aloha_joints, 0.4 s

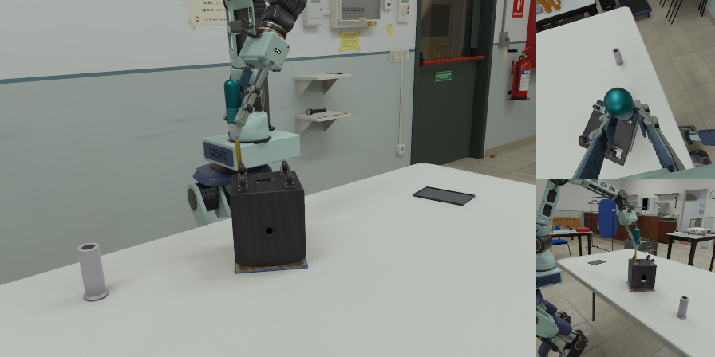R joints 44 16 29 95 137 -67 -91, 464 -311 1073, 0 -53 -84, -100 0 1, 34. Torso joints 278. Base. Camera 1321 -838 1216, -79 55 -28, 59 81 -5
[0.770, 0.281, 0.508, 1.657, 2.397, -1.172, -1.586, 0.25, 0.278, 0.000, 0.000, 0.000]

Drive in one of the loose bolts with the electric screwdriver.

[0.772, 0.287, 0.507, 1.659, 2.406, -1.180, -1.594, 0.18, 0.278, 0.000, 0.000, 0.000]
